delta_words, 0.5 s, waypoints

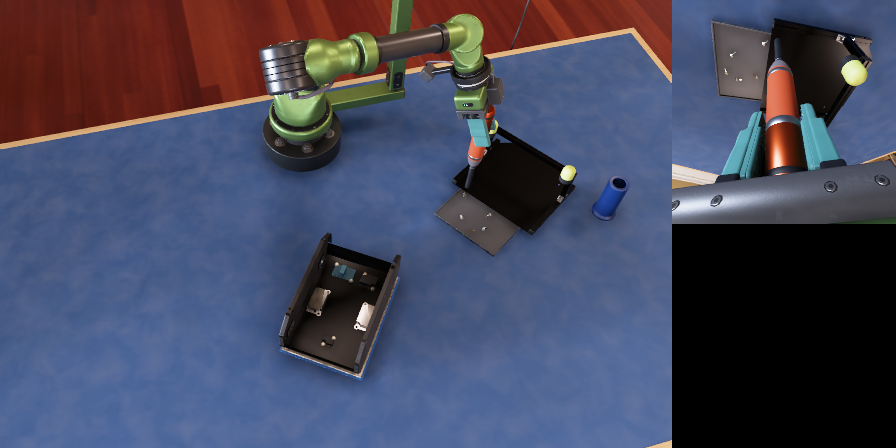R 279 910 844, 32 94 -13, 35 1 94, 35. Camera 1086, 0 82 57, 100 0 0

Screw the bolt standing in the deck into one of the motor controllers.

R left 3 down 2 tipaway 0 close 10
